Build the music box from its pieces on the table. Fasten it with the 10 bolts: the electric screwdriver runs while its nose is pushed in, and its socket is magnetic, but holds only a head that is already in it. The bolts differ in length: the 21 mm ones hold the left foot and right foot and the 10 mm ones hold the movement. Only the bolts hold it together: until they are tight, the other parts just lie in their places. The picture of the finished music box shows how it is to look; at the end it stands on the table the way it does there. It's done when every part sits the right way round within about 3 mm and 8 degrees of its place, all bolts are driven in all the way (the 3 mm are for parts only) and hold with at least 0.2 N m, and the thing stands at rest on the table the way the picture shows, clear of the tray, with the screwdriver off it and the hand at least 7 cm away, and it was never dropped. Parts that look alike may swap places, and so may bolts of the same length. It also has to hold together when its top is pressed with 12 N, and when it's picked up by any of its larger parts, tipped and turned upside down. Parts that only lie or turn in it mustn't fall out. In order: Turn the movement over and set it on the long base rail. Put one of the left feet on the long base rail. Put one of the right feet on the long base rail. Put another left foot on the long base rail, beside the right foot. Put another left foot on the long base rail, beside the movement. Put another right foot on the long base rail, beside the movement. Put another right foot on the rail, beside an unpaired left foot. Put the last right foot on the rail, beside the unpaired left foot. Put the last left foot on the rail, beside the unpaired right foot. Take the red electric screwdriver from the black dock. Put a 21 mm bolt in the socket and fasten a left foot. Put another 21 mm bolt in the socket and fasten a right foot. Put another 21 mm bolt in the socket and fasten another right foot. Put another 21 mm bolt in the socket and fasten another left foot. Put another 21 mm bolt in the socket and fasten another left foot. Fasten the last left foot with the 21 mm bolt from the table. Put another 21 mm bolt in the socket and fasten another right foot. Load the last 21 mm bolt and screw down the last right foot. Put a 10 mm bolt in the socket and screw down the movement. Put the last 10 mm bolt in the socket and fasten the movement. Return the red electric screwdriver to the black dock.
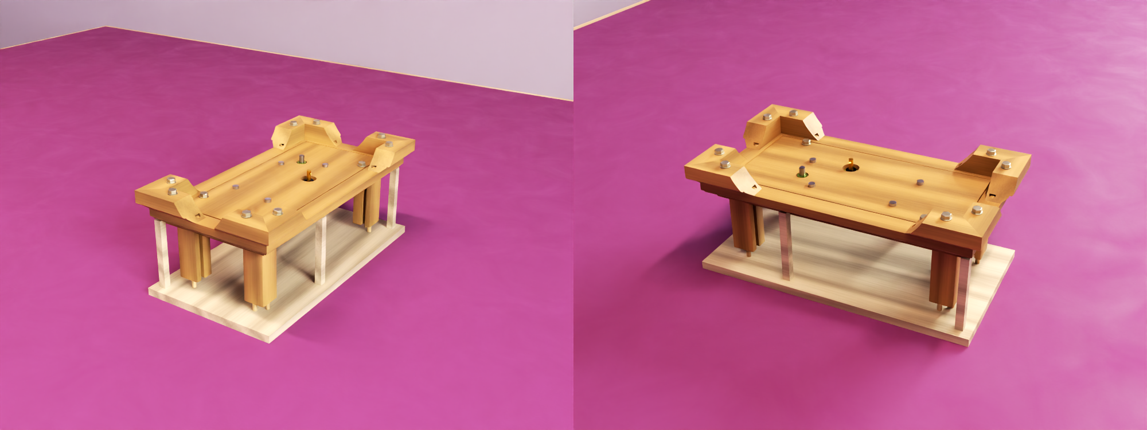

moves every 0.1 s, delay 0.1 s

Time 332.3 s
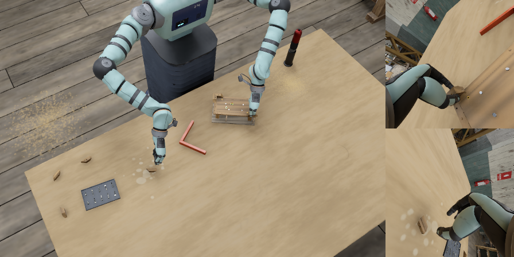C559 R464850422459591492521501402019t513517604i512561605m505537563e418780487 L571851480499600500507500600005t512473604i513448605m506462553e596767562

R493521496500515507500
R497518498500510505500
R500513501500504503500
R500507503
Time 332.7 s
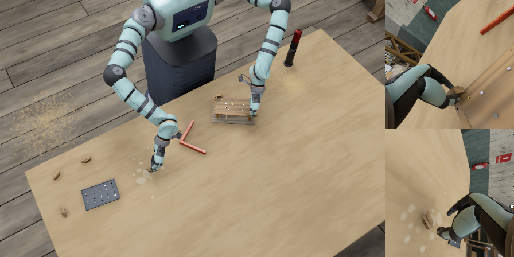C559 R462859420450587500503501400019t513517604i512561605m505537563e427785483 L572851480499600500507500600005t512473604i513448605m506462553e596768562

hold
hold
hold
hold
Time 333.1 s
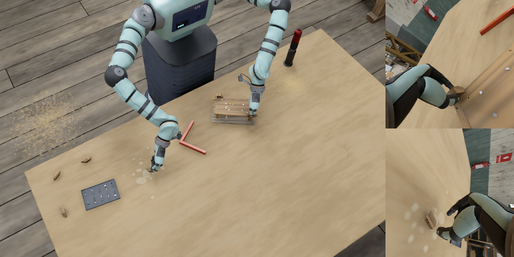C559 R461860421450587500503501400019t513517604i512561605m505537563e428787483 L571851480499600500507500600005t512473604i513448605m506462553e596768562

hold
hold
R500498502
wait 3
L499499503
L498501504499498498500
